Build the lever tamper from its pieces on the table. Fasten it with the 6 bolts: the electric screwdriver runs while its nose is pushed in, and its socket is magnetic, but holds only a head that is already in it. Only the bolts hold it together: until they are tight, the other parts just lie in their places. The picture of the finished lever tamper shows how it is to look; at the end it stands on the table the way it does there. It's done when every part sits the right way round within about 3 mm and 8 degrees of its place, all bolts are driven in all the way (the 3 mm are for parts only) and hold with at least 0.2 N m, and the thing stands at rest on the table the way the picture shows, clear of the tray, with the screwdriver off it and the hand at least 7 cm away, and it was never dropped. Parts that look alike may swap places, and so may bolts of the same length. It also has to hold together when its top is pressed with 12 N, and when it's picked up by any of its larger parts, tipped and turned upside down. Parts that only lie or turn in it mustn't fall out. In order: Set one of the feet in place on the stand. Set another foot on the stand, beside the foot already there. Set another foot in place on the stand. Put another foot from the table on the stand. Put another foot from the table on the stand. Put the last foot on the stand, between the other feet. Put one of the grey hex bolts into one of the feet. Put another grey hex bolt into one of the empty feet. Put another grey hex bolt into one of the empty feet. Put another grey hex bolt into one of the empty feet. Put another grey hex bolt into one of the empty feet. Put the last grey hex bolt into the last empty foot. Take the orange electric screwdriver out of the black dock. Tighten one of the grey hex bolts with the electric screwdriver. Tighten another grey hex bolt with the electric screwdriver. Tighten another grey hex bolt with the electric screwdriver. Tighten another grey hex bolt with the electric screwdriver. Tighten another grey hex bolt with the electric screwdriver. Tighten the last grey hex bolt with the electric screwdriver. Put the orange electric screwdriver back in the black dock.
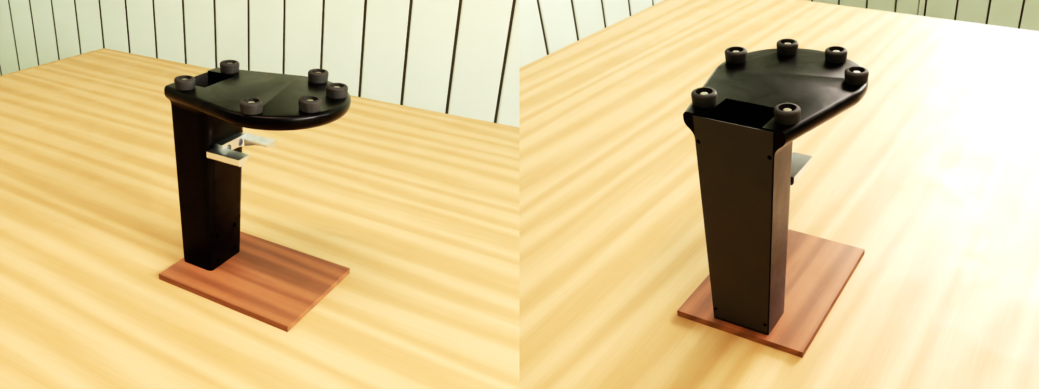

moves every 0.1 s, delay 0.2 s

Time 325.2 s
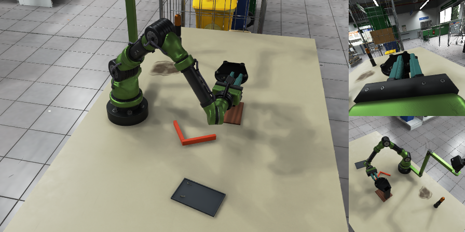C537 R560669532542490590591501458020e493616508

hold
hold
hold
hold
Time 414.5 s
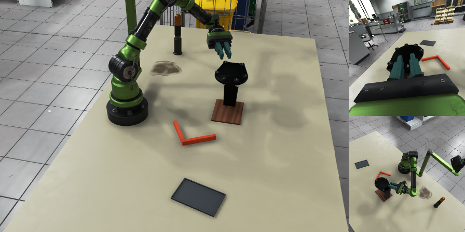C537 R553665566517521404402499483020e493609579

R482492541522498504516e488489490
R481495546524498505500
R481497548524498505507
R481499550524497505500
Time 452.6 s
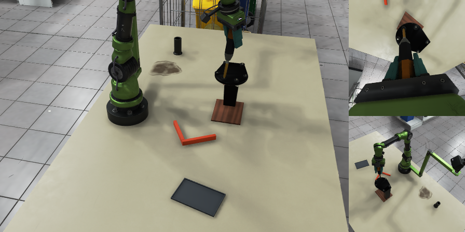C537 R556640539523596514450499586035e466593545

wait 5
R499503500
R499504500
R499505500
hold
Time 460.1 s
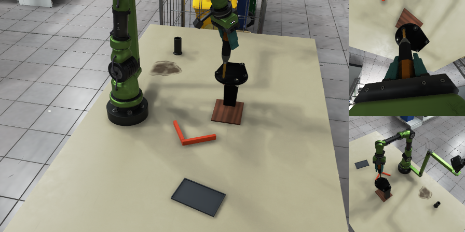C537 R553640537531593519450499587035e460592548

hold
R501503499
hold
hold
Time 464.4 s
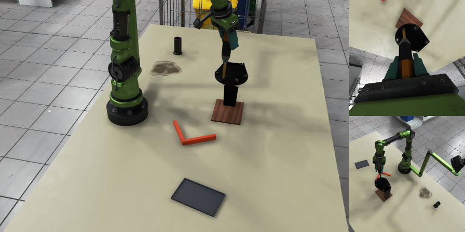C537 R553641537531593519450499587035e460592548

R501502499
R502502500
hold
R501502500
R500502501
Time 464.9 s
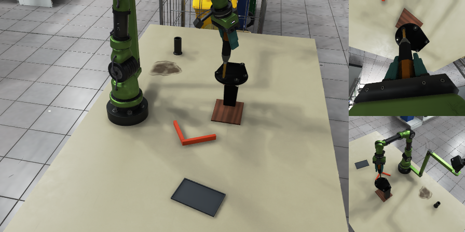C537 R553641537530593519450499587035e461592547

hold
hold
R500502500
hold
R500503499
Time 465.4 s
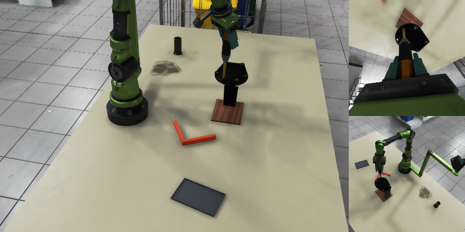C537 R553640537531593518450499587035e460592548

hold
R500503498
hold
hold
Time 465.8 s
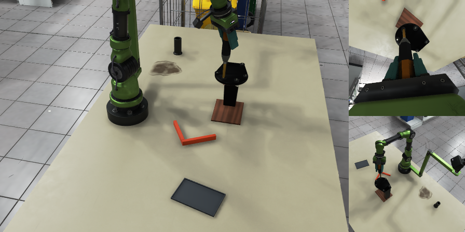C537 R553640537531593519450499587035e460592548

R501503498
hold
hold
R501502500
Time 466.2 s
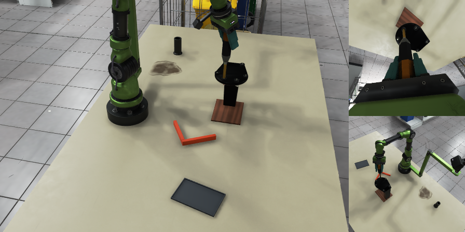C537 R553641537532593519450499586035e460592548

hold
hold
R500502500
R499502501
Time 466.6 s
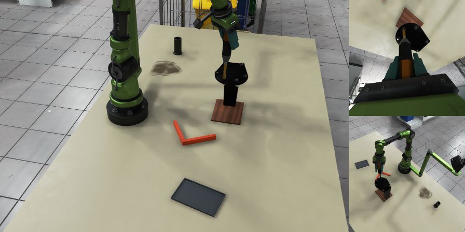C537 R553641537531593519450499587035e460592548

hold
R500502500
hold
R500503500
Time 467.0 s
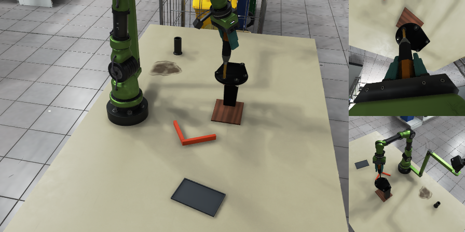C537 R553641537532593519450500587035e460592548

hold
R500503500
hold
R500504500
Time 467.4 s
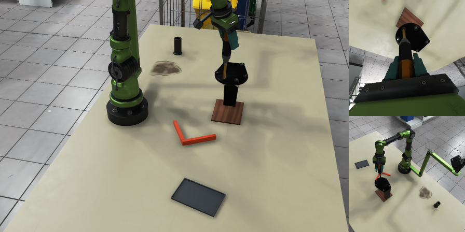C537 R553641537532593519450500587035e460592548

hold
hold
hold
R499503500
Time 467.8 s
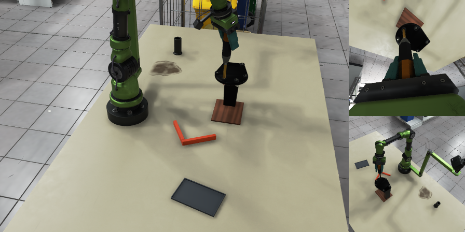C537 R553641537532593519450500587035e460592548

hold
R500504500
hold
hold
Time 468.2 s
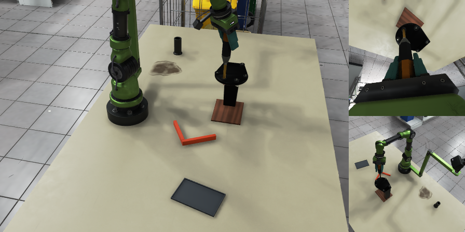C537 R553641537532593519450500586035e460592548

hold
hold
hold
hold
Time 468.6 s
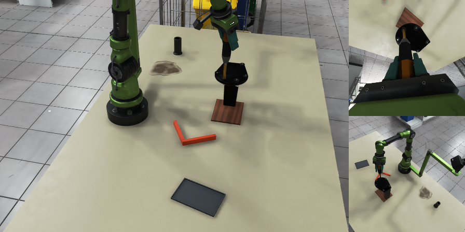C537 R553641537532593519450500587035e460592548

hold
hold
hold
hold
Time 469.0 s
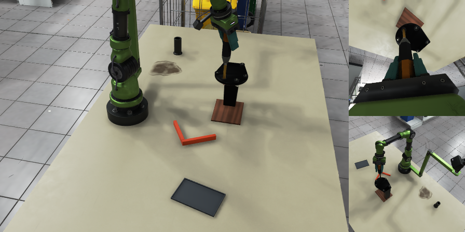C537 R553642537532593519450500587035e460592548

R500503499
R500504500
R500504500
R500504500
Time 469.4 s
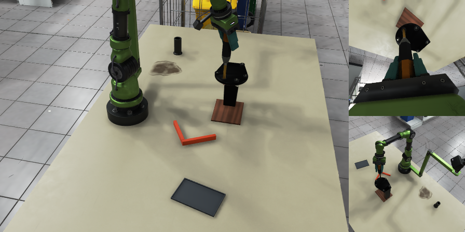C537 R553642537532593519450500586035e460592548

R500504500
hold
R500505500
hold
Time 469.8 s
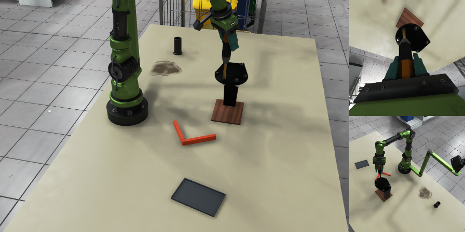C537 R553642537532593519450500587035e460592548

hold
hold
hold
R500504499
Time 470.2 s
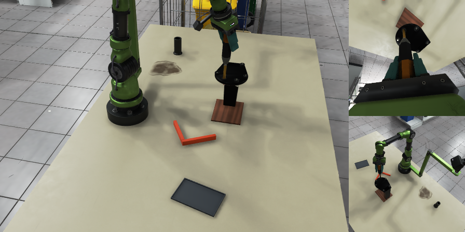C537 R553642537532593519450500587035e460592548

hold
hold
R500504500
hold
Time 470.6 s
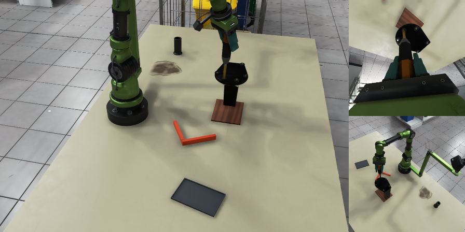C537 R553642537532593519450499586035e460592548

hold
hold
hold
hold
hold
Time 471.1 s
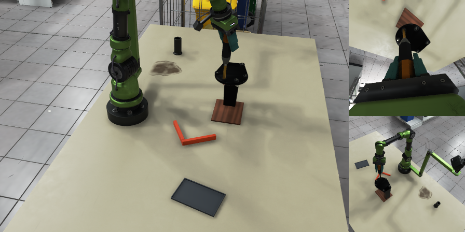C537 R553642537532593519450500587035e460592548

hold
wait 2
R500502499
R500501499
R500498499
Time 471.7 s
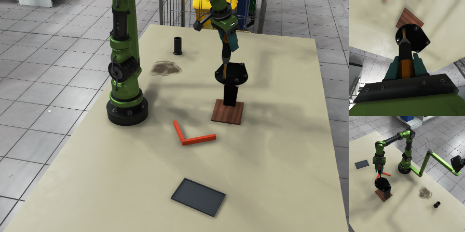C537 R553642537532593519450500586035e460592548

R501494500
R502489499
R505483498500500501500
R514486495502500502500
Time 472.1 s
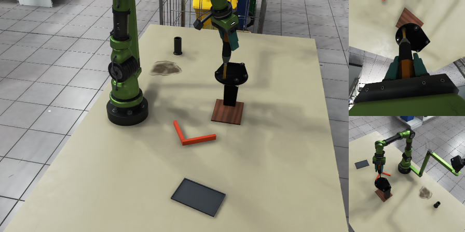C537 R553640537531593519450499587035e461592547

R524492491505500503500
R528497489506500504500e535509474
R527500489505500503500
R520501491504500502500
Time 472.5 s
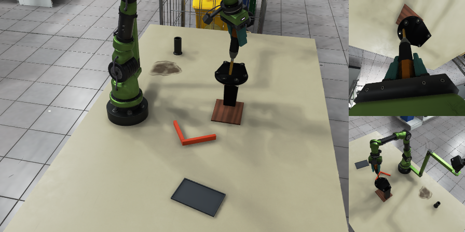C537 R562636534526593524450492586035e473595540

R513501496502500502500
R506500498501500501500
hold
R500499500
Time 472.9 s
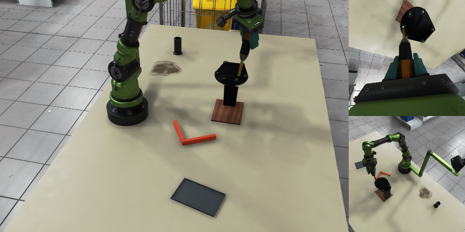C537 R569637531524593528450487586035e481598534

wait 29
R499500500
R498502499
R497503498
R496503498
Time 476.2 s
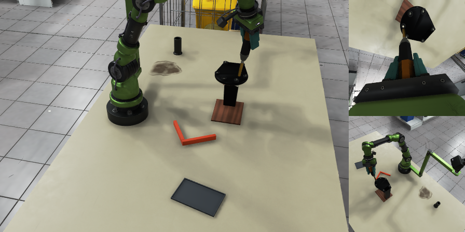C537 R568637531524593528450487586035e480598535

R497503499
R497502499
R498502500
R499501500
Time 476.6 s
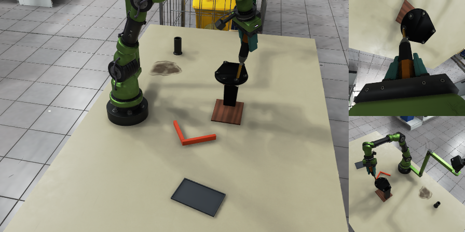C537 R567639530524593528450487586035e479597535

R499501500
hold
R500501500
R500502500
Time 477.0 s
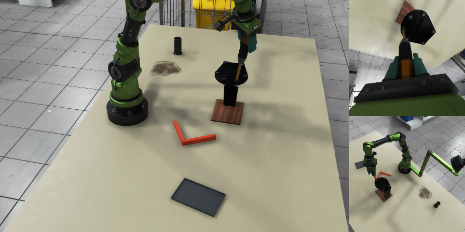C537 R567640530524593528450487586035e479597535

hold
R500501500
R500501500
hold
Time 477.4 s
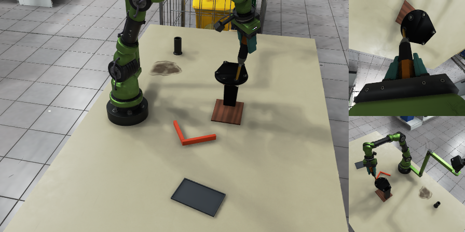C537 R567640531524593528450487586035e479597535

hold
hold
hold
hold
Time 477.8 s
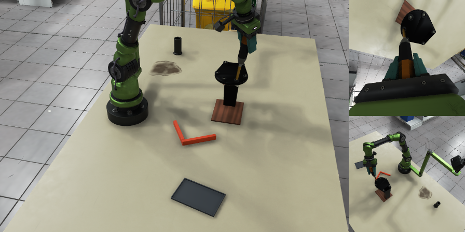C537 R567640531524593528450487586035e479597535

R500503501
R500504501
R500504500
R500504499
